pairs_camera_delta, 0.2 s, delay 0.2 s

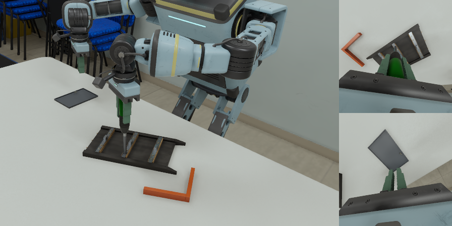R -354 -176 1413, -8 86 51, -42 -49 77, 9. L -137 9 1047, -7 86 50, -52 -46 72, 31. Base. Camera 1461, 8 -86 -50

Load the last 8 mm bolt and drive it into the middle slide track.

R: position x=-28 y=+19 z=+2 rotation rx=-3.4 ry=+33.4 rz=+19.5 grip=+1 | L: position x=+0 y=+1 z=+1 rotation rx=+0.1 ry=-0.1 rz=+0.2 grip=-31
